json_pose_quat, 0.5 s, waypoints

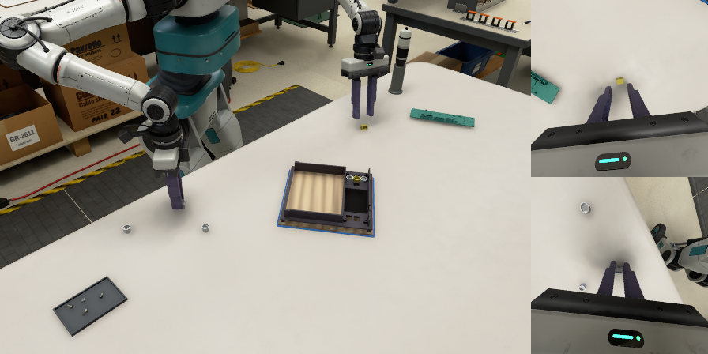R 166 -472 20, 0 1 -100, -33 94 1, 18. L 538 25 45, 10 -13 -99, -78 -63 1, 36. Base. Camera 617 -1194 718, -24 76 -61, 96 29 -1
{"right": {"position": [0.166, -0.472, 0.020], "rotation": [0.002, -0.166, 0.986, 0.003], "gripper": 0.018}, "left": {"position": [0.538, 0.025, 0.045], "rotation": [0.040, 0.900, -0.429, 0.072], "gripper": 0.036}, "base": [0.000, 0.000, 0.000]}

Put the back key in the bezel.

{"right": {"position": [0.173, -0.470, 0.063], "rotation": [0.003, -0.195, 0.981, 0.002], "gripper": 0.009}}
